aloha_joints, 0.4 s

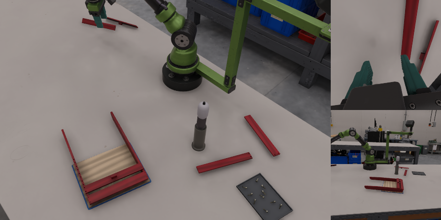R joints 54 40 -33 89 -5 63 -52, 68 -482 84, -17 -8 -98, -78 -60 18, 53. Camera 744 731 910, -45 -51 -73, -75 67 0
[0.950, 0.703, -0.579, 1.545, -0.083, 1.103, -0.913, 0.56]

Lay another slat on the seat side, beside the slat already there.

[0.969, 0.820, -0.745, 1.438, 0.084, 1.147, -0.942, 0.53]
